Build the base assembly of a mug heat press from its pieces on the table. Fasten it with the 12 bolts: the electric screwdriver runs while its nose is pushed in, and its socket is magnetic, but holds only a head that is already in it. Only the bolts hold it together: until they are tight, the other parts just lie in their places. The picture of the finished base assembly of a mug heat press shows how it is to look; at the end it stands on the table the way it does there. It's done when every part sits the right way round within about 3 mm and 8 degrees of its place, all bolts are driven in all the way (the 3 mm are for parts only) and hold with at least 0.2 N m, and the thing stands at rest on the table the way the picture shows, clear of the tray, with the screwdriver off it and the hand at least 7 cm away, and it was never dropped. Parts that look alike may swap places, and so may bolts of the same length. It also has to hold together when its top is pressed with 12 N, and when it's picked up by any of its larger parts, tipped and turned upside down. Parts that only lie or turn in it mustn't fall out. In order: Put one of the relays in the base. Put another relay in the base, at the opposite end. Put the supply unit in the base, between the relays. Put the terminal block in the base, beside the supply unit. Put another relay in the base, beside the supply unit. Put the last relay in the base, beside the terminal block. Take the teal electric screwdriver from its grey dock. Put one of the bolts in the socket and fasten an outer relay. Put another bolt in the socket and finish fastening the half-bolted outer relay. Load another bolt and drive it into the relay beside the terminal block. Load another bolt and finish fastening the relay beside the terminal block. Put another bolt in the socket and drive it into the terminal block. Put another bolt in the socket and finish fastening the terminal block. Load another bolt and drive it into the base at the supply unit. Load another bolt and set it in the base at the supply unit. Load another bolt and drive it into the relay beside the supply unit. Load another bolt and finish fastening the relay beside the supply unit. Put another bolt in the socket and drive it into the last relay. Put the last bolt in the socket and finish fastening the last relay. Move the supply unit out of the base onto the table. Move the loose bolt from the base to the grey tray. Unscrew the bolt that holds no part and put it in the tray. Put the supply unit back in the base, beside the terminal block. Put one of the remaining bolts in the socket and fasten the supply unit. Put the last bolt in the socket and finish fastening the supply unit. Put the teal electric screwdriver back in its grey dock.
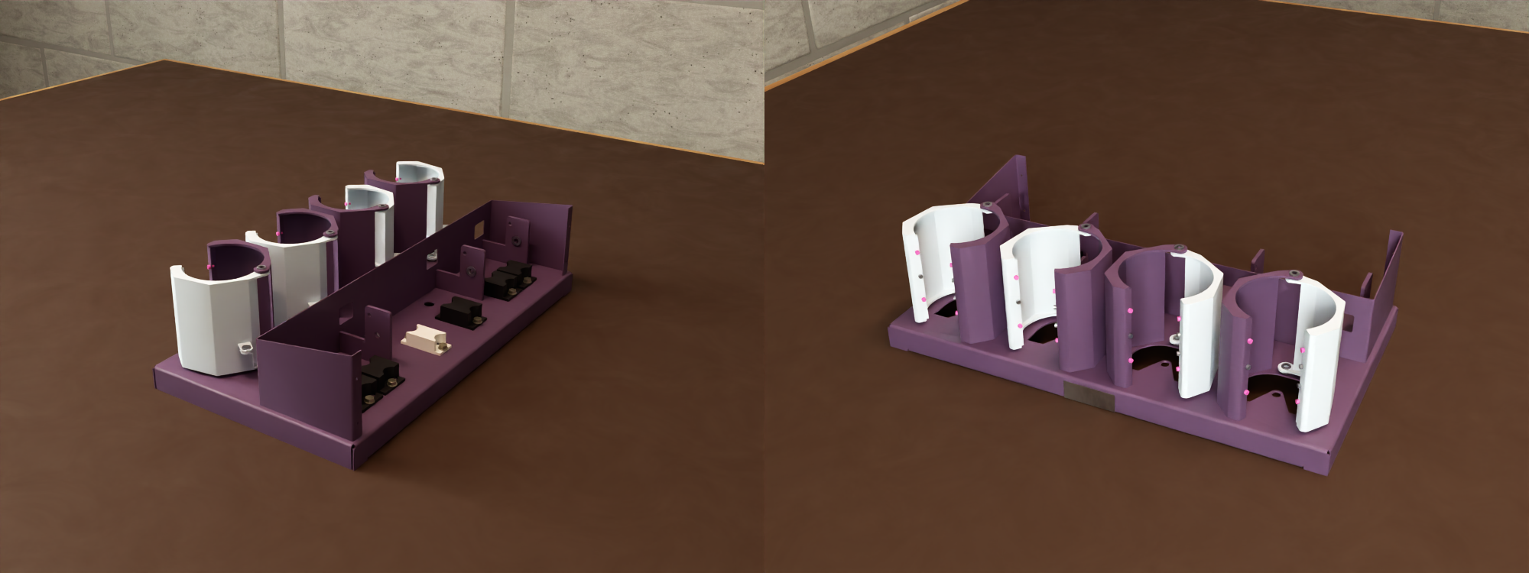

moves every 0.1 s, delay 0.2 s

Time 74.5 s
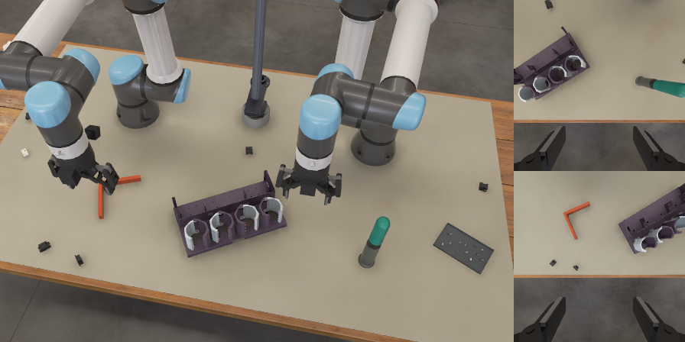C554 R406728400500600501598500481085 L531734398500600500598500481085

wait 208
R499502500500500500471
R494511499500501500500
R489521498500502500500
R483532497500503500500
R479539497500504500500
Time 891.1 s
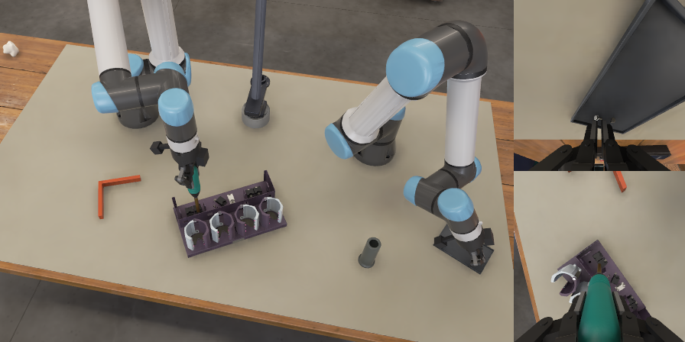C554 R457764433503600500527499596036 L661808396552585490519500598005

R500500499 L496500499
L497500499500500500505
L501500499
L504499499
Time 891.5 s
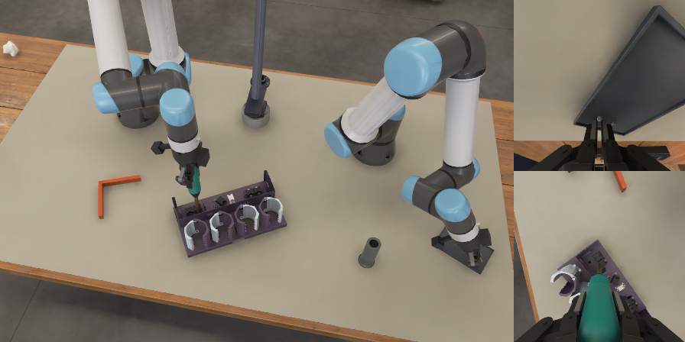C554 R458764433502600500527499596036 L660808396552585490519500598005

L502497499
L500495500500500502500
L500495500501500506500
L501496500502500510500
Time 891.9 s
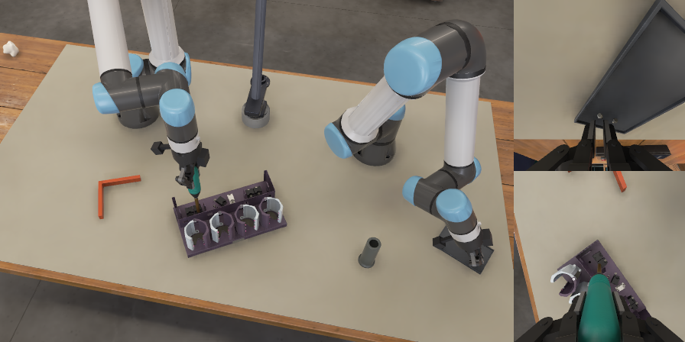C554 R458764433502600500527499596036 L660808396552585490519500598010

L501497500502500511500
L501497500502500512500
L501498500502500512500
L501498499502500512500
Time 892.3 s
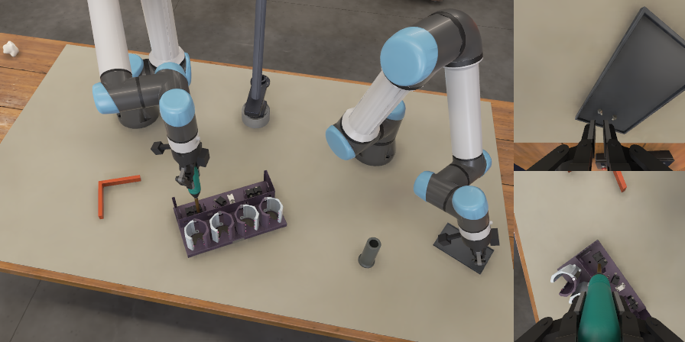C554 R458764433502600500527499596036 L661806396540591492519500598010

L501500500502500512500
L502500500502500510500
L501500500
hold
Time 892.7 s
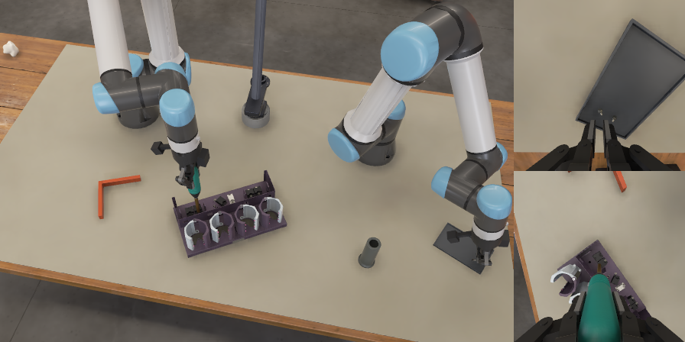C554 R458764433502600500527499596036 L661806396523597495519500598010

hold
hold
hold
hold
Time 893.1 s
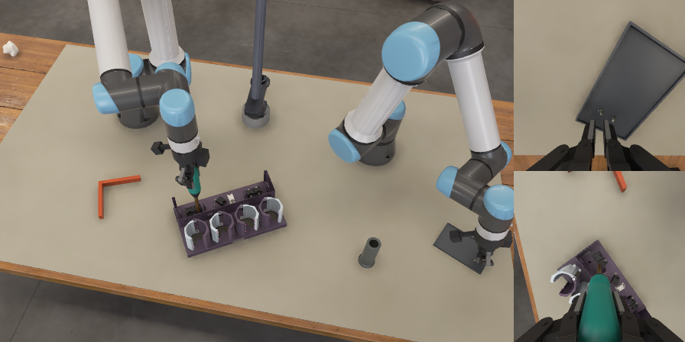C554 R458764433502600500527499596036 L661806396521598496519500598010

hold
hold
hold
hold
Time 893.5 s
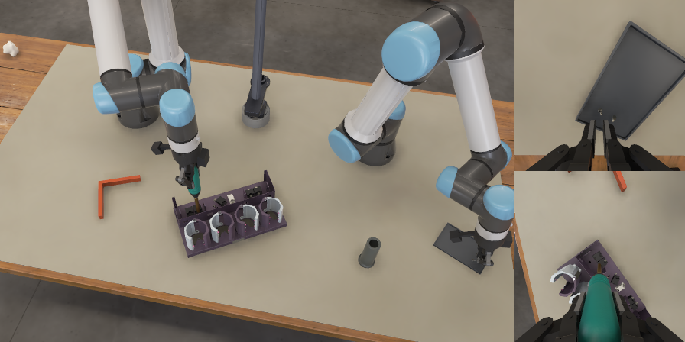C554 R458764433502600500527499596036 L661806396521598496519500598010

hold
hold
hold
hold
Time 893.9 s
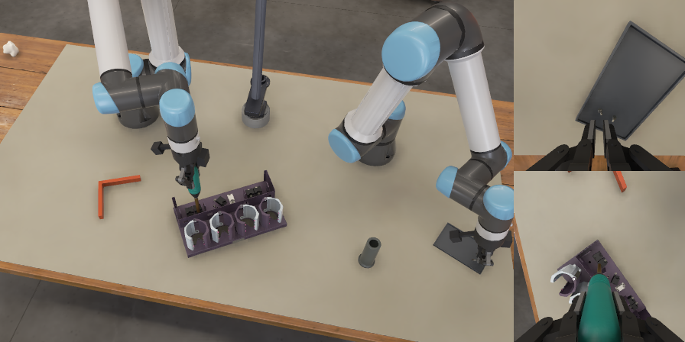C554 R458764433502600500527499596036 L661806396521598496519500598010

hold
hold
hold
hold
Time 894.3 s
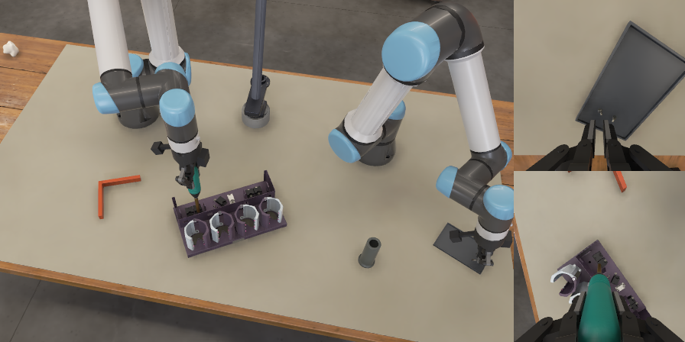C554 R458764433502600500527499596036 L661806396521598496519500598010

hold
hold
hold
hold
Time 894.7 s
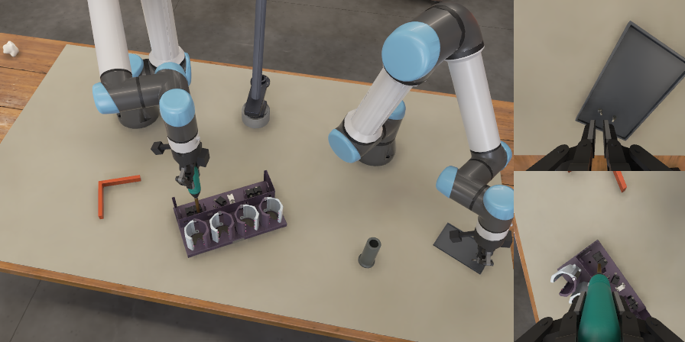C554 R458764433502600500527499596036 L661806396521598496519500598010

hold
hold
hold
hold
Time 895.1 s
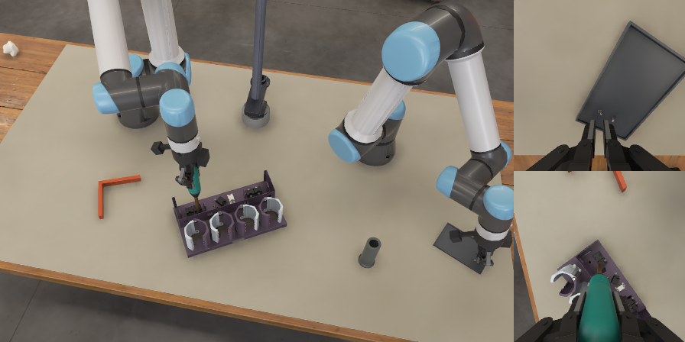C554 R458764433502600500527499596036 L661806396521598496519500598010

hold
hold
hold
hold
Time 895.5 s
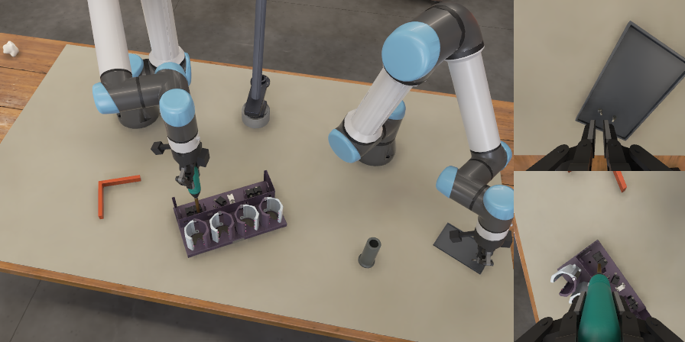C554 R458764433502600500527499596036 L661806396521598496519500598010

hold
hold
hold
hold
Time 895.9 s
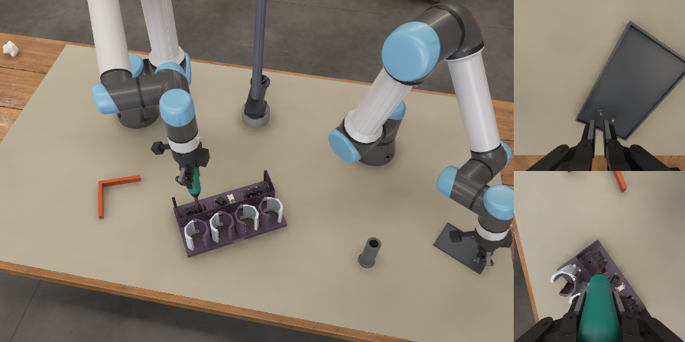C554 R458764433502600500527499596036 L661806396521598496519500598010

hold
hold
hold
hold
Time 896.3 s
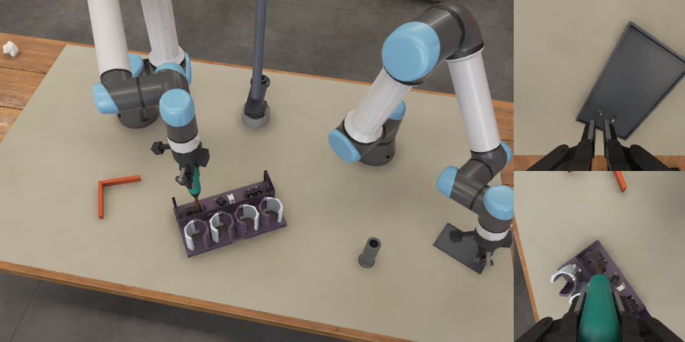C554 R458764433502600500527499596036 L661806396521598496519500598010

hold
hold
hold
hold
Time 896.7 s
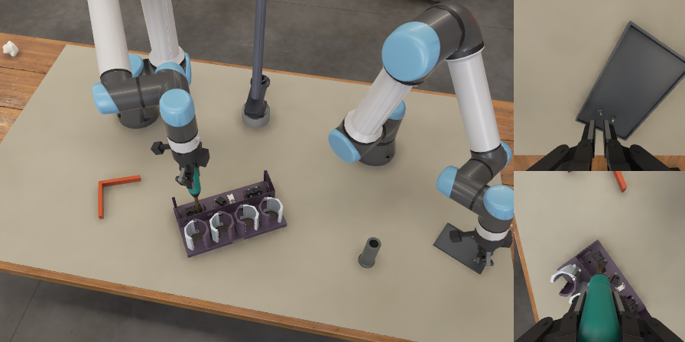C554 R458764433502600500527499596036 L661806396521598496519500598010

hold
hold
hold
hold
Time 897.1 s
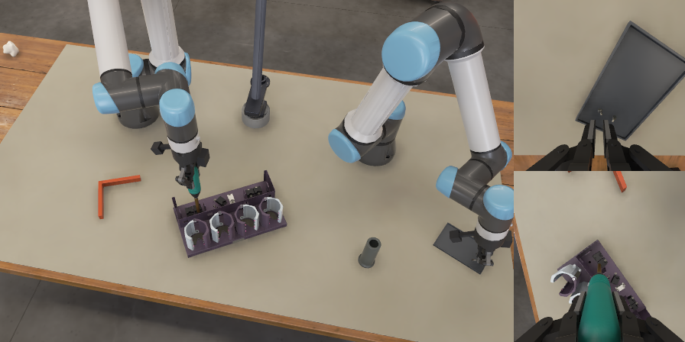C554 R458764433502600500527499596036 L661806396521598496519500598010

hold
hold
hold
L500499500
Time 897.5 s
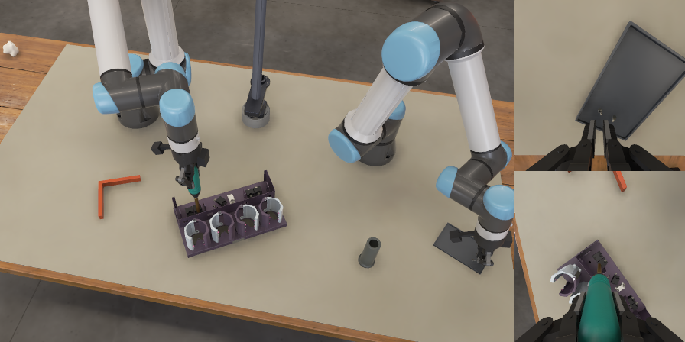C554 R458764433502600500527499596036 L661806396521598496519500598010

R500501500 L502489502500503500500
R500503500 L504480505500505500500
R500503500 L507487510500510500500
R499504500 L510504514500515500500
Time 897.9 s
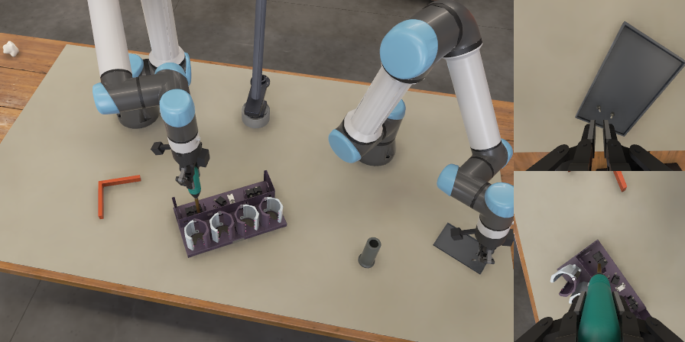C554 R458764433502600500527499596036 L662803396521598495522500598010

R500504500 L508514510500511501500
L504515504500504500500
L501510500
R500503501
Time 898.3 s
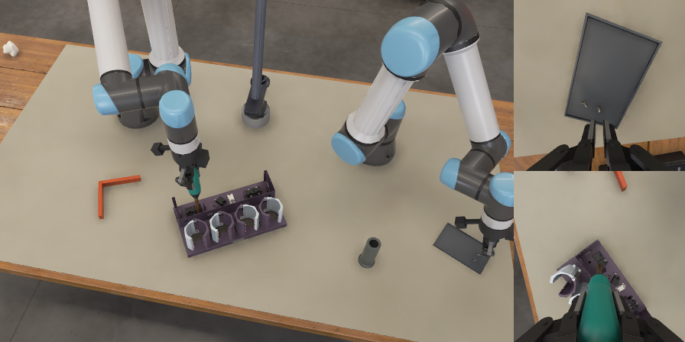C554 R458765433502600501527499596036 L665804400519598492536500593010

R499503501 L500501500
hold
R498503500
R499503499
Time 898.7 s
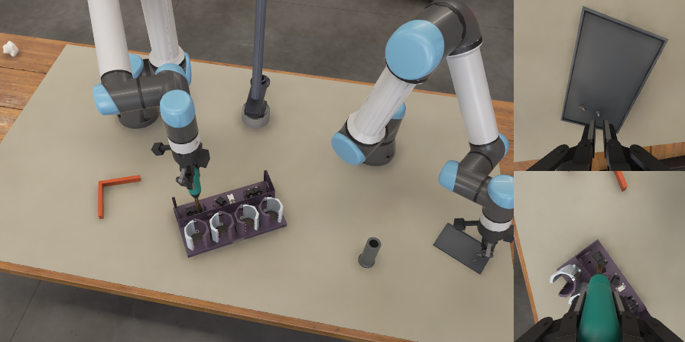C554 R458765433502600500527499596036 L665806400520598492536500593010

hold
R501503500
hold
R500504501
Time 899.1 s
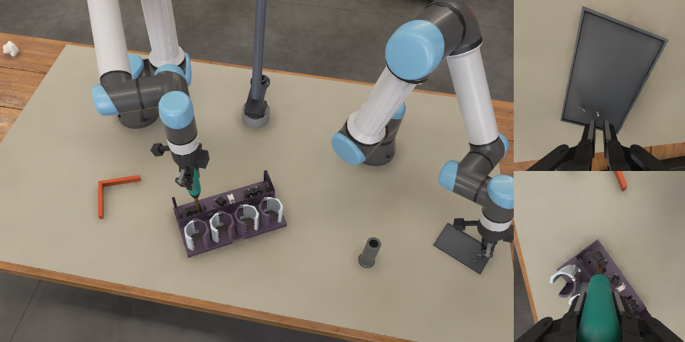C554 R458765433503600501527498596036 L665806400520598492536500593010

hold
R499503501
hold
hold
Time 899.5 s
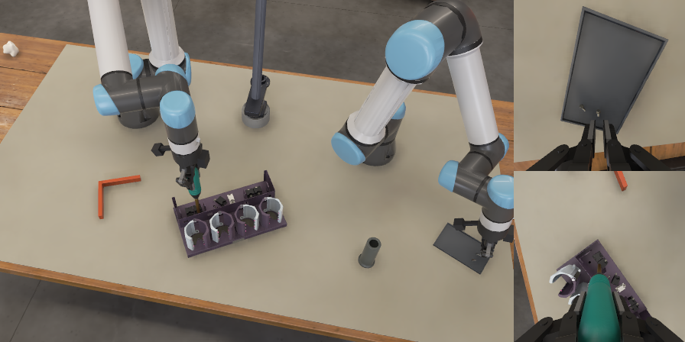C554 R458765433502600501527499596036 L665806400520598492536500593010

hold
hold
hold
hold
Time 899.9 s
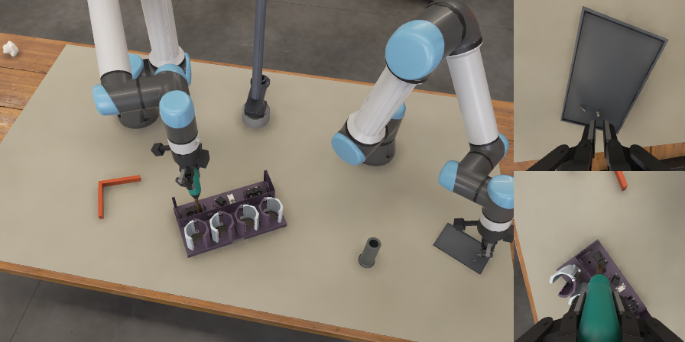C554 R458765433502600500527499596036 L665806400520598492536500593010

hold
hold
hold
hold
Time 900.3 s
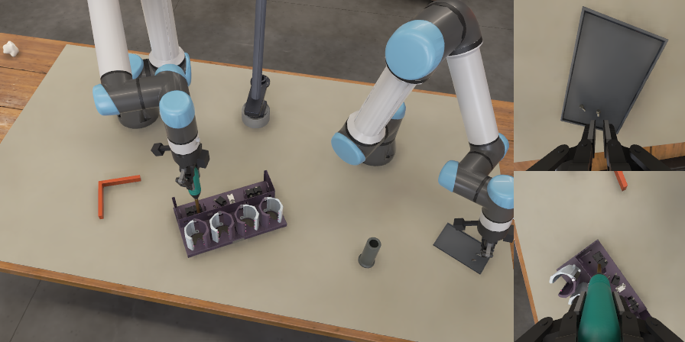C554 R458765433502600500527499596036 L665806400520598492536500593010

hold
hold
hold
hold
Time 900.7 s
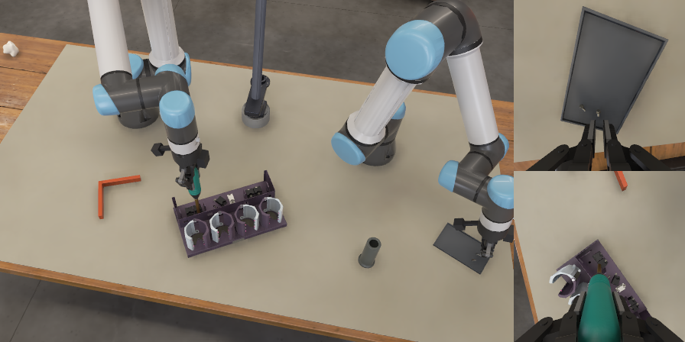C554 R458766433502600500527499596036 L665806400520598492536500593010

hold
hold
hold
hold
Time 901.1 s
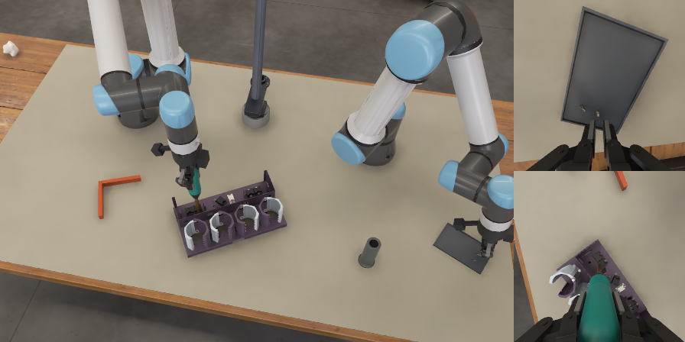C554 R458766433502600500527499596036 L665806400520598492536500593010

L499502499500501500500
R500503500 L499504499500502500500
R500504500 L500506499
L500505500
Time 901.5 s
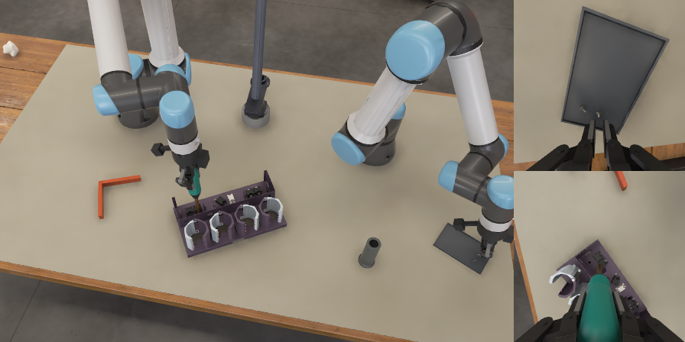C554 R458766433502600500527499596036 L665807400520598492537500593010

L499504500
L499503500
hold
L500501500
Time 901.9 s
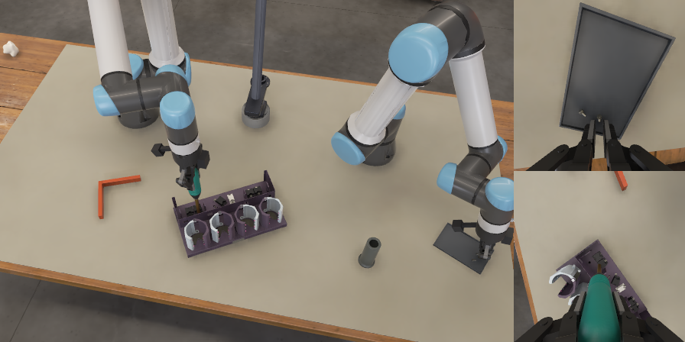C554 R458766433502600501527499596036 L665809400520598492538500592010

R499504501
hold
hold
hold
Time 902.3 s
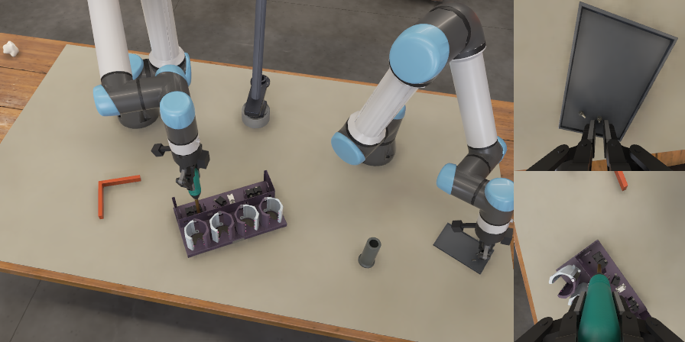C554 R458766433502600500527499596036 L665809400520598492538500592010

R500504500
hold
hold
hold
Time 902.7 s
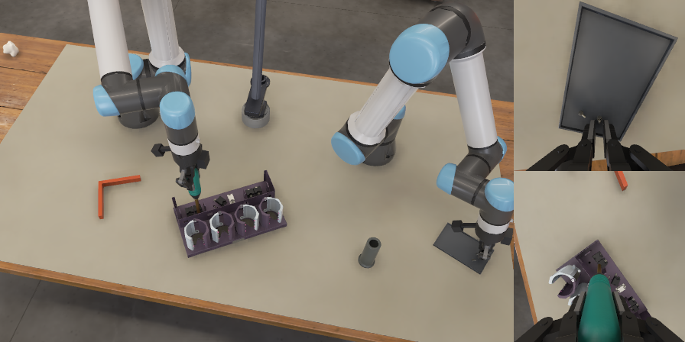C554 R458766433502600501527499596036 L665809400520598492538500593010

hold
hold
hold
hold
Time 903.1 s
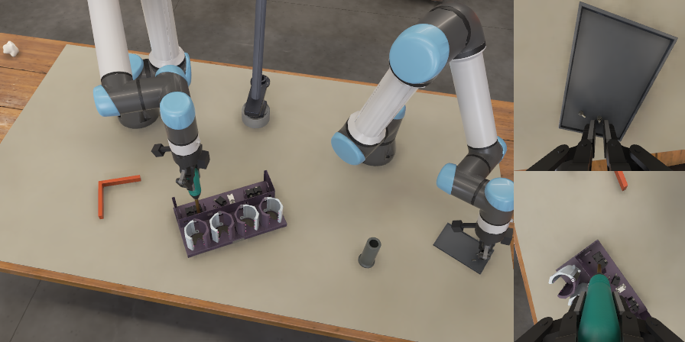C554 R458766433502600501527499596036 L665809400520598492538500593010

hold
hold
hold
hold
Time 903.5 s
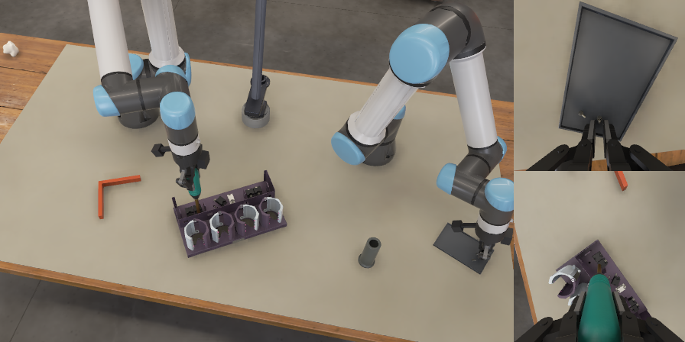C554 R458766433502600501527499596036 L665809400520598492538500593010

hold
hold
hold
hold
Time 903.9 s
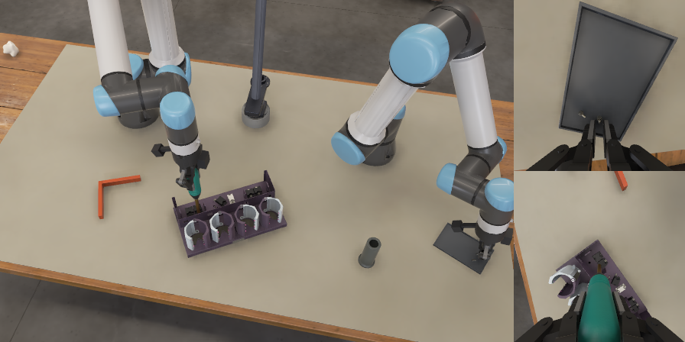C554 R458766433502600501527499596036 L665809400520598492538500593010

hold
hold
hold
hold
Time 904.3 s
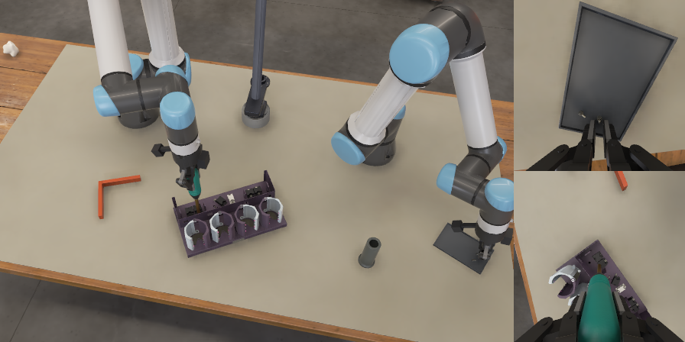C554 R458766433502600501527499596036 L665809400520598492538500593010

R500501501 L500500500500500500490
R499496501
R499486500
R499474500
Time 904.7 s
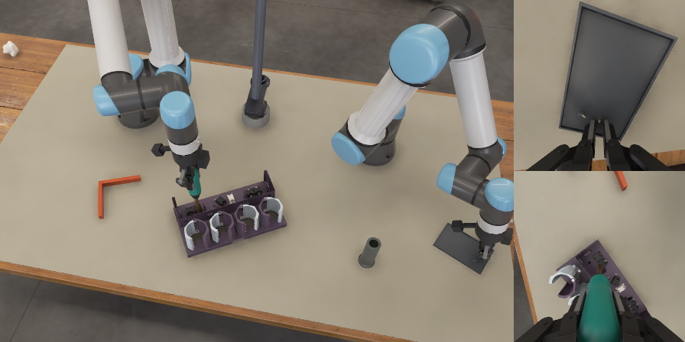C554 R458765433502600501527499596036 L665809400520598492538500592002

R501460500
R503451500
R514453500
R531463500
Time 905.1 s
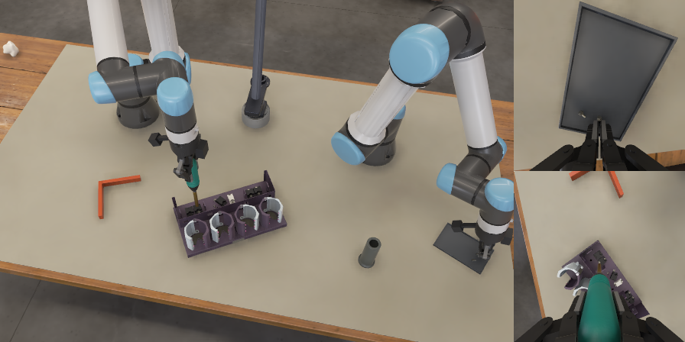C554 R458753433502600500527499596036 L665809400520598492538500593002

R545476501
R552483502
R553487502
R553487501
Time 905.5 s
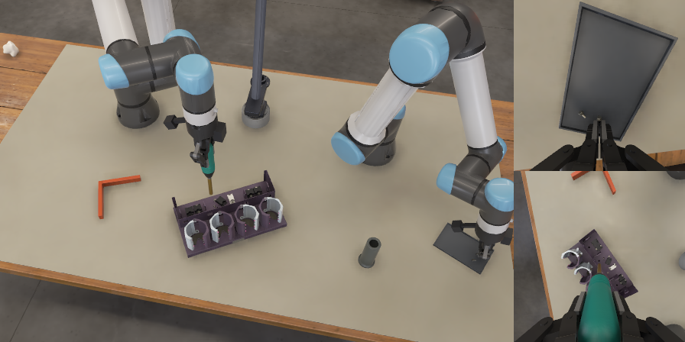C554 R472739433501600500527499596036 L665809400520598492538500592002

R553487501 L500501500500500500506
R553487502
R552488502 L500502500
R553488502
